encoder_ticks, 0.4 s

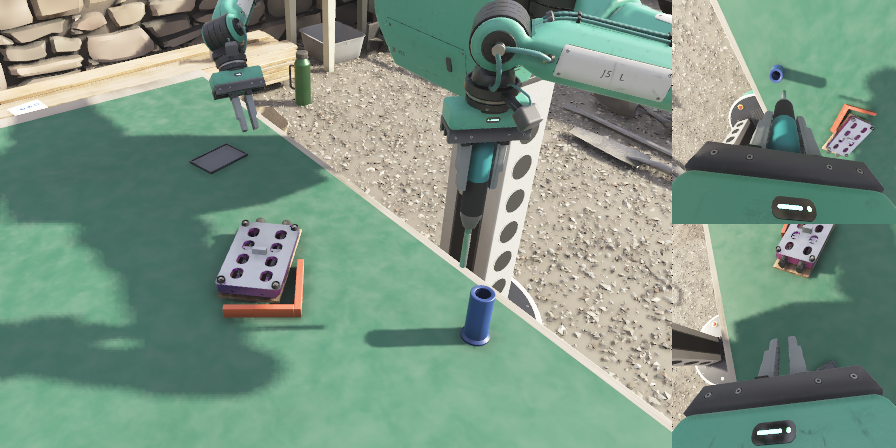R joints 40 77 -62 128 -84 47 -44, 417 -240 879, 11 63 -77, 99 -16 0, 14. L joints 89 85 -77 134 99 -99 -70, 377 382 1046, 0 -1 -100, 87 -49 0, 34. Torso joints 630. Base. Camera 975 887 1527, -46 -66 -59, -82 57 0
2500,2928,1340,3501,1087,2578,1549,14,3063,3019,1176,3573,3170,926,1253,34,630,0,0,2048

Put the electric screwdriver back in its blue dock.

2500,2927,1339,3499,1087,2579,1549,14,3045,3091,1177,3556,3155,932,1257,24,630,0,0,2048
